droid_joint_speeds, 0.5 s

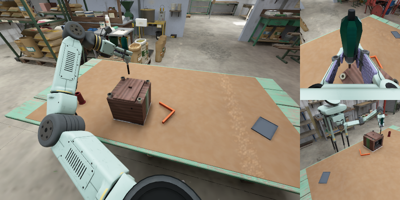R joints -72 87 50 68 67 82 40, 812 293 355, 66 -56 -51, -64 -76 1, 29. Torso joints 620. Base. Head 14 43. Camera 237 20 595, 71 17 -68, 24 -97 0

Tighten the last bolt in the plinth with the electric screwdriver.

[-0.02, -0.03, 0.00, 0.04, 0.00, -0.01, 0.00, 1.00, 0.000, 0.000, 0.000, 0.000, 0.00, 0.00]
